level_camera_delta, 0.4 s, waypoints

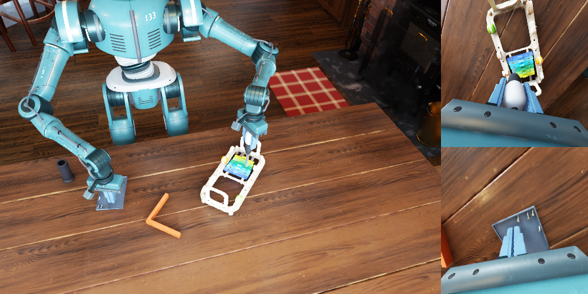R -370 1048 735, 0 100 0, -99 0 13, 2. L 123 881 869, -1 100 0, -55 -1 83, 34. Base. Camera 1074, 2 72 69, 100 -2 0

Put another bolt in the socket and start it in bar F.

R500500500500500500498 L501505501500500500466 B500500500
